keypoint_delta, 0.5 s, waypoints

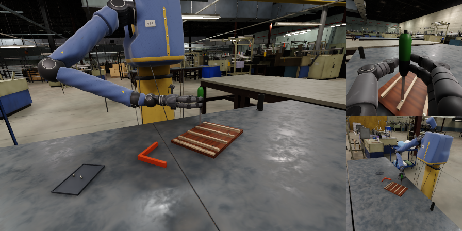R 122 202 831, 98 1 -20, -20 2 -98, 23, tips 0 -23 176, 15 22 177, -15 23 177. Base. Camera 374, -2 31 95, 100 6 0

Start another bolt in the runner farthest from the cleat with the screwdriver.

R481466480497506483502502513t500525489i500479492m500482494
